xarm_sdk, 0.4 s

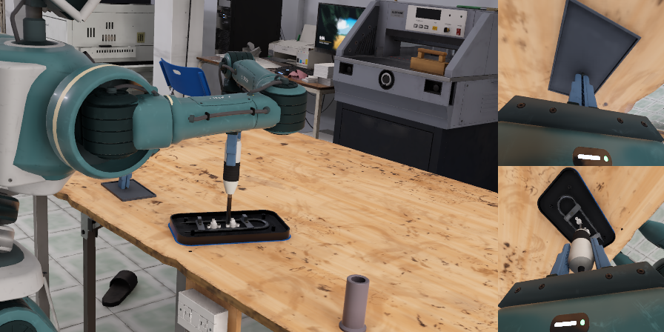R 480 -27 178, 0 1 -100, -77 -64 0, 37. L 430 355 17, -1 18 -98, -100 -2 0, 2. Base. Camera -485 -1133 592, 65 71 -28, 75 -66 6
right.set_servo_cartesian([479.9, -26.6, 178.3, -179.8, 0.2, -50.2])
right.set_gripper_position(285)
left.set_servo_cartesian([430.3, 355.0, 16.8, 179.9, 10.3, -88.8])
left.set_gripper_position(14)
base.move(0.0, 0.0, 0.0)

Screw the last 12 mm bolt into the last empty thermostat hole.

right.set_servo_cartesian([479.9, -26.6, 174.0, -179.7, 0.2, -50.2])
right.set_gripper_position(1)
left.set_servo_cartesian([430.6, 355.0, 16.6, 179.9, 10.3, -88.8])
left.set_gripper_position(20)
base.move(0.0, -0.2, 0.0)
